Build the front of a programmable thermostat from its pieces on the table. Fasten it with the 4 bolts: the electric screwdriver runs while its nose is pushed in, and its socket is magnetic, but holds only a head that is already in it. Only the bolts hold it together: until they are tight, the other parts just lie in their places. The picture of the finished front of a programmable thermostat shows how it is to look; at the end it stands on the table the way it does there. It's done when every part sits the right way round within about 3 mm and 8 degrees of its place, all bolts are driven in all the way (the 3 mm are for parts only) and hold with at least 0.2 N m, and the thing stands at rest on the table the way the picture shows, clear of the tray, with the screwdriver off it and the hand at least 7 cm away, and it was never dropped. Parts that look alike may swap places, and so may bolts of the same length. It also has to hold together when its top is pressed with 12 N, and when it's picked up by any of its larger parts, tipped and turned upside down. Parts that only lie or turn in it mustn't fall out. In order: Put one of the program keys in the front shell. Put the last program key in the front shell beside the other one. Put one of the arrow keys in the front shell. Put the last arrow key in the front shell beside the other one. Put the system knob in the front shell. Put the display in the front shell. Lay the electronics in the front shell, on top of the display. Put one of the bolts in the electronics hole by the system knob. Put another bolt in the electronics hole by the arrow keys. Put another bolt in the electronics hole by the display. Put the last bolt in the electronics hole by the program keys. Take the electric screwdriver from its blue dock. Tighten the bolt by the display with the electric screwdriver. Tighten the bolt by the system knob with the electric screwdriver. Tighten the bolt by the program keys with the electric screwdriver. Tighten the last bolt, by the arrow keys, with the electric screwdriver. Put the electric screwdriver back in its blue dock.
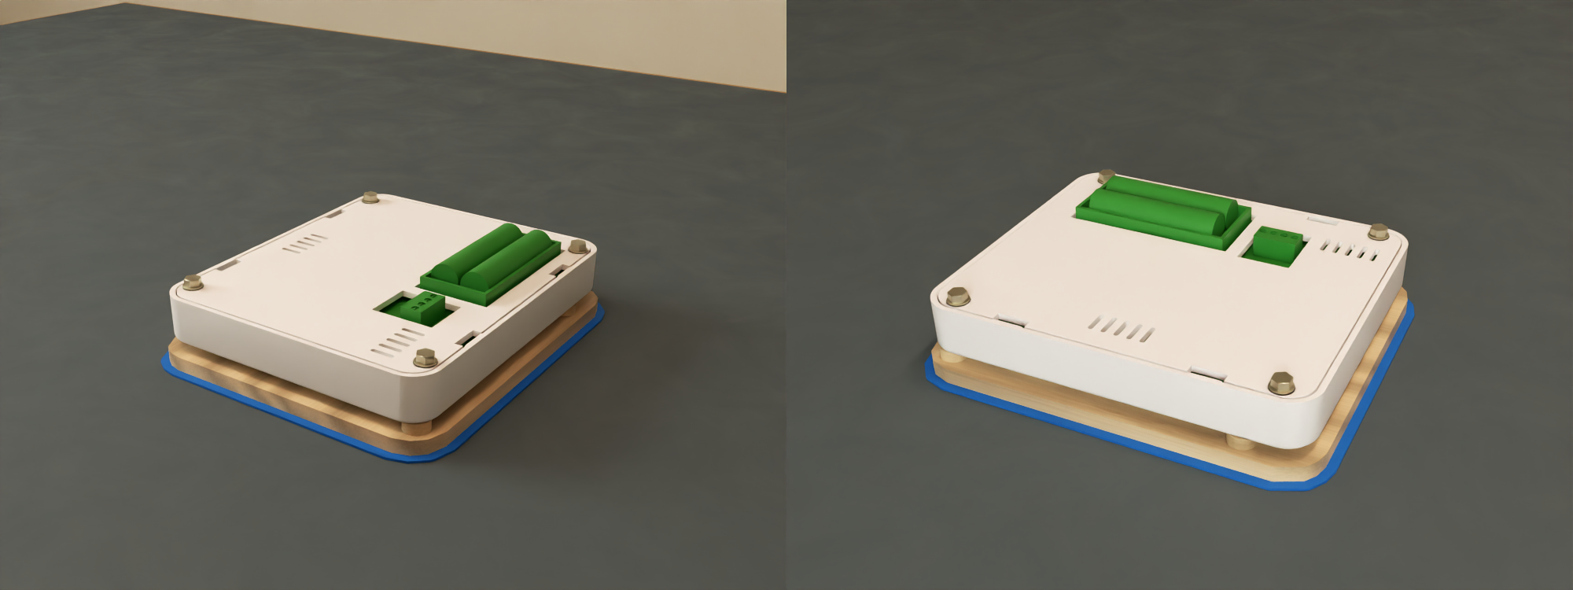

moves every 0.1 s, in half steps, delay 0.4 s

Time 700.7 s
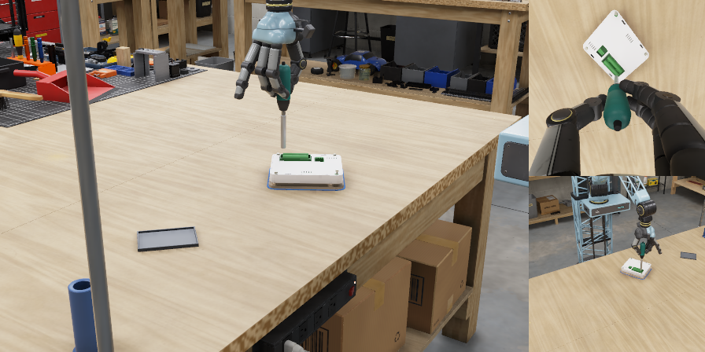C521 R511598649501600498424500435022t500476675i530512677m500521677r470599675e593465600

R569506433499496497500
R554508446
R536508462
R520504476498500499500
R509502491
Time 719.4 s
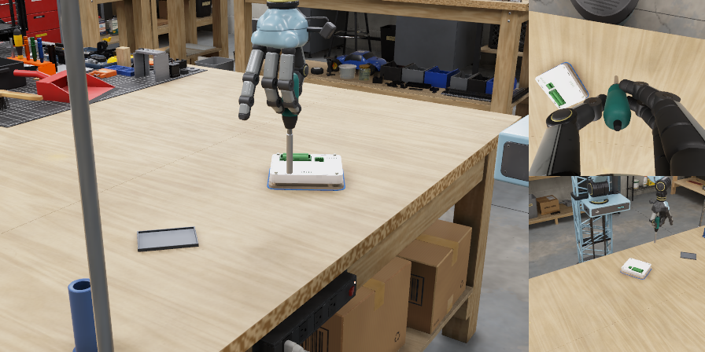C521 R508587575502600498450499414022t500476675i530512677m500521677r470599675e598446569

R440490407500484500500
R439492409499484502500
R439492409499484502500
R439492409499484502500
R440492407498484499500
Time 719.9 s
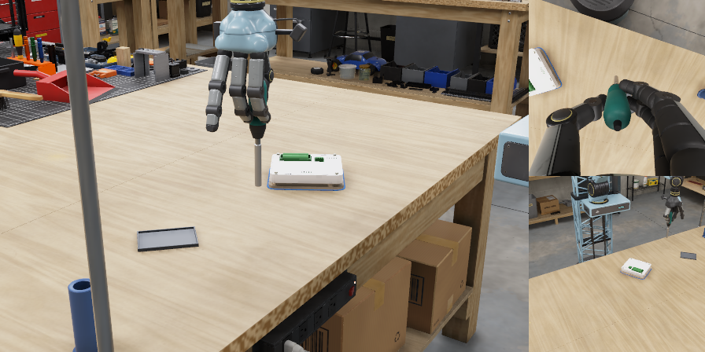C521 R493584551503600498462499407022t500476675i530512677m500521677r470599675e587451564

R441492406500484500500
R440492407500484500500
R441492406499484502500
R440494407499484502500
R441496408499484502500
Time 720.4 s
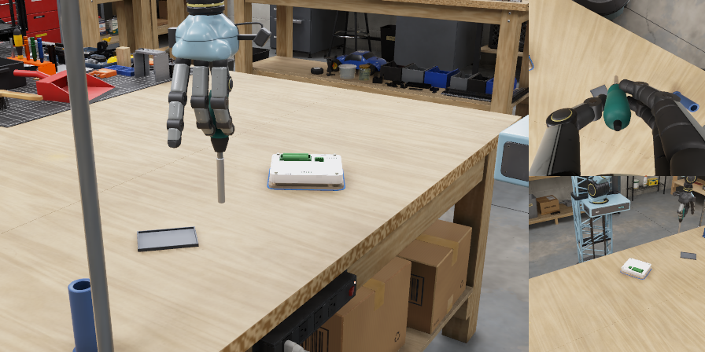C521 R477583528503600498476499403022t500476675i530512677m500521677r470599675e573458557

R442496407499484502500
R440496407499484502500
R440496407499482502500
R440498407500482500500
R440500407500484500500
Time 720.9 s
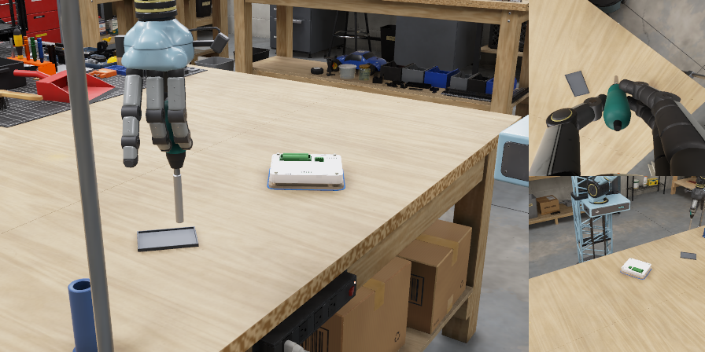C521 R461581505504600499490499401022t500476675i530512677m500521677r470599675e559469547

R440500407499484502500
R444502412499484502500
R453502422499486502500
R462504440501492503500
R474504461501494503500
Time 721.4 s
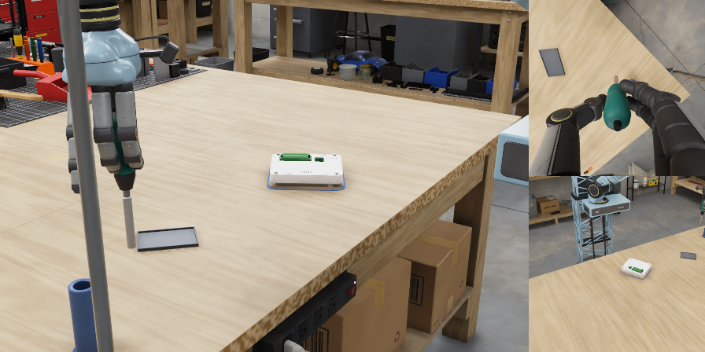C521 R445581481504600499504499400022t500476675i530512677m500521677r470599675e545486532

R486502478
hold
hold
hold
hold
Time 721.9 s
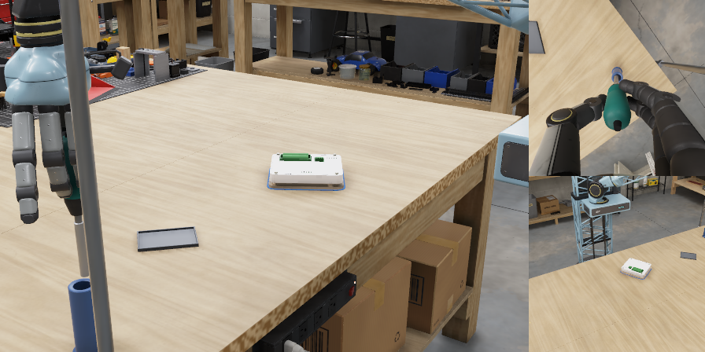C521 R434582464504600500515499401022t500476675i530512677m500521677r470599675e536505514

hold
hold
hold
hold
hold
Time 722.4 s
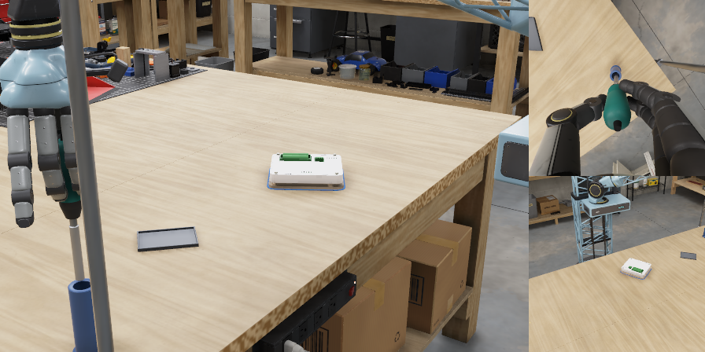C521 R433583463503600500515499401022t500476675i530512677m500521677r470599675e536506513

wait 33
R502500501
R502508501
R501520503
R503534504
R503546504
R502554501
R500558500
R500562500
R501562503e489526510
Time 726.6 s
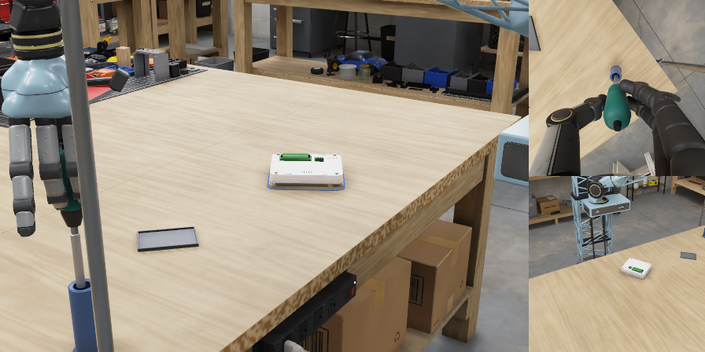C521 R433586463503600500515499401022t500476675i530512677m500521677r470599675e535507514

R502558501m500475490
R502548501
R502532501
R502516501
hold
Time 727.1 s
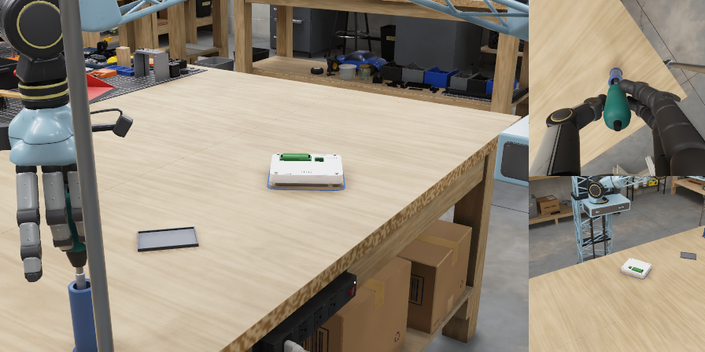C521 R433601463503600500515499401022t500476675i530512677m500521677r470599675e533512515

hold
hold
hold
hold
hold
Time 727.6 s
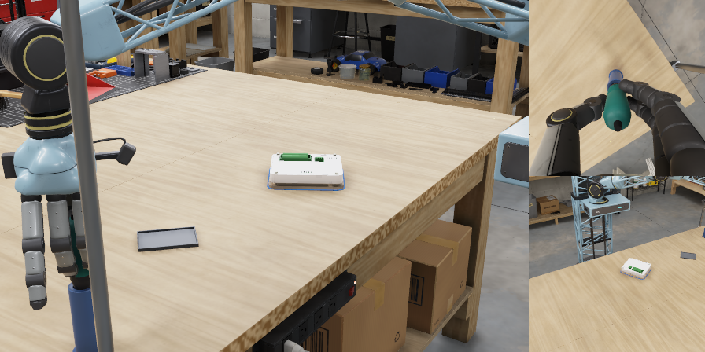C521 R434610463503600500515499401022t500476675i530512677m500521677r470599675e532515516

R500500500
R499506502
R501510503
R502510501
R500496500
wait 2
R502498501
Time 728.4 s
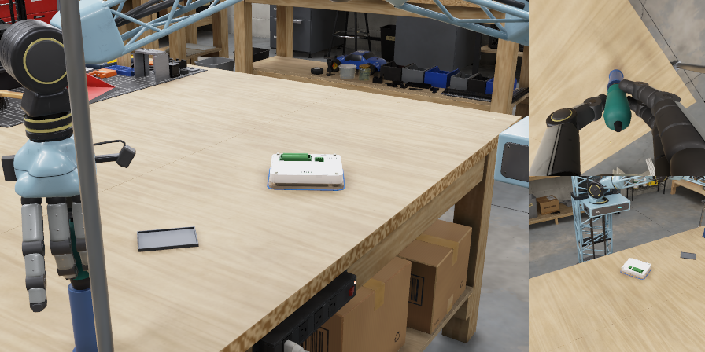C521 R433612463503600500515499401022t500476675i530512677m500521677r470599675e532516516

hold
hold
hold
hold
hold
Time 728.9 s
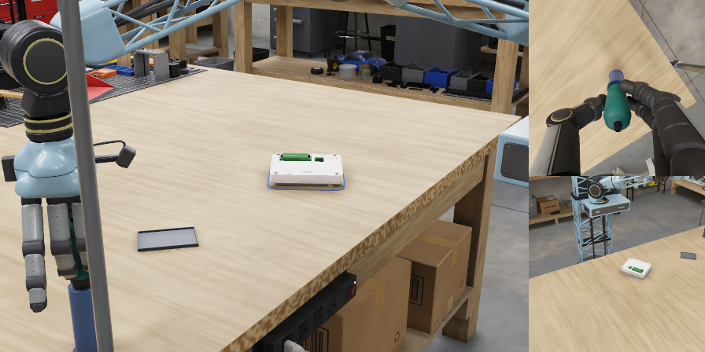C521 R433611463503600500515499401022t500476675i530512677m500521677r470599675e532516516

hold
R501500498t500514495i500489495m500487495
Rt500500501i500499500m500499500
Rt500499500i500501500m500501500
hold
Rt500500499i500501500m500501500
R502500501i500501500
Rt500496500i500505500m500505500r500502499
Rt500490500i500515500m500510500r500513492
Rt500485500i500525499m500513500r500515491
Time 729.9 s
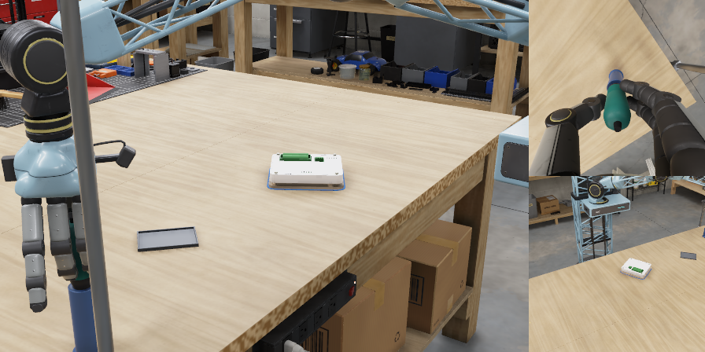C521 R433611463503600500515499401026t500473675i530513678m500523678r470599675e532516516

Rt500485500i500522500m500513500r500515490
Rr500512491
Rt500496501i500505501r500509493
Rt500500501r500509493
hold
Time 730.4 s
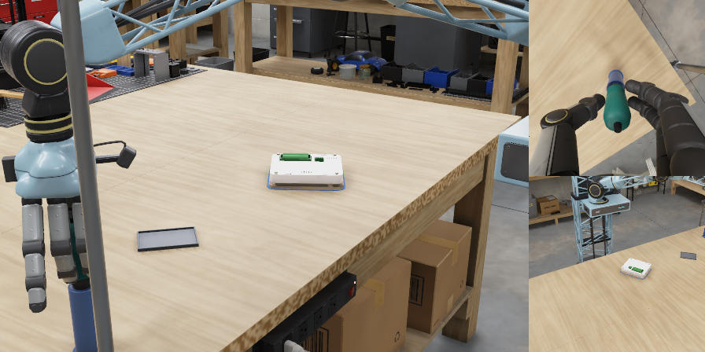C521 R434612463503600500515499401042t500465675i530526678m500531678r470608670e532516516

Rt500502500
Rr500502498
Rr500503497
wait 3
R500498500
R500494500
R502480501
R502460501
R502438501
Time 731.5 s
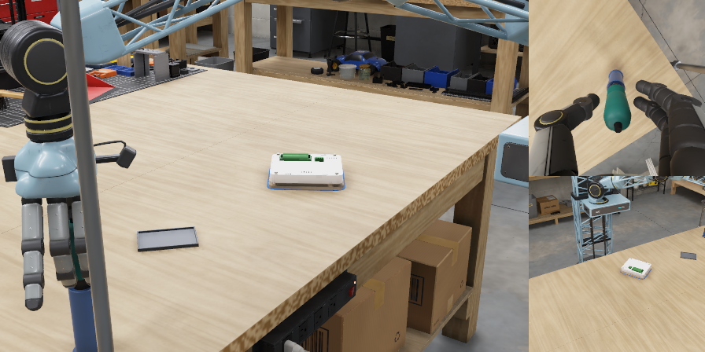C521 R434612463503600500515499401058t500458676i530540678m500540678r470622659e532516516

R502420501
R502414501
R500414500
R501430498
R500448500
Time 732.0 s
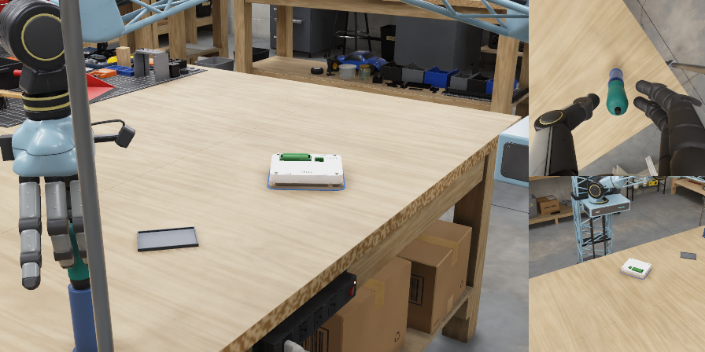C521 R434602463503600500515499401058t500458676i530540678m500540678r470622659e533512516

R500468500
hold
R500498500
hold
hold
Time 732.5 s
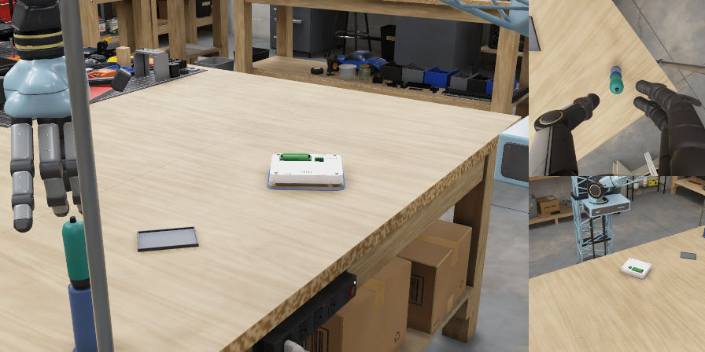C521 R434585463503600500515499401058t500458676i530540678m500540678r470622659e536506515

hold
hold
hold
hold
hold
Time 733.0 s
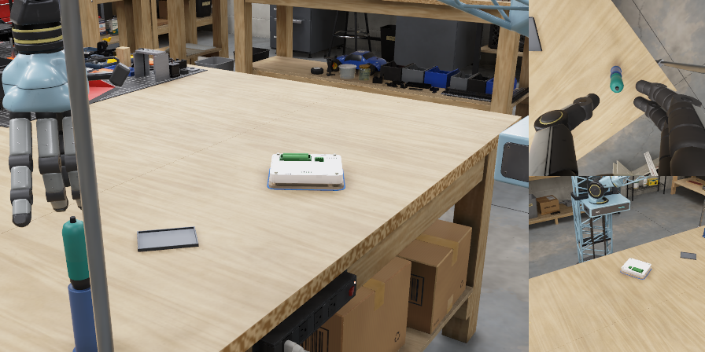C521 R434584463503600500515499401058t500458676i530540678m500540678r470622659e536506514

hold
hold
hold
hold
hold
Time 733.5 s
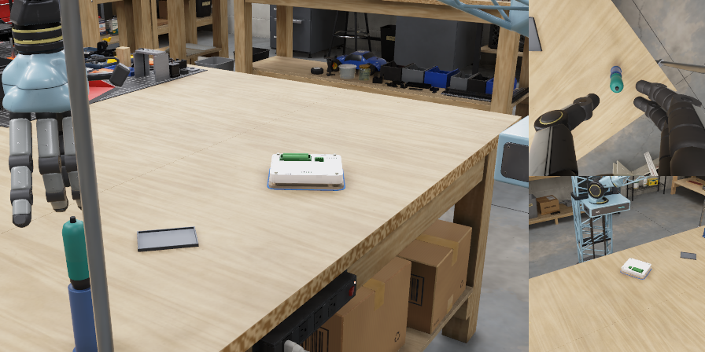C521 R434584463503600500515499401058t500458676i530540678m500540678r470622659e536506514

done
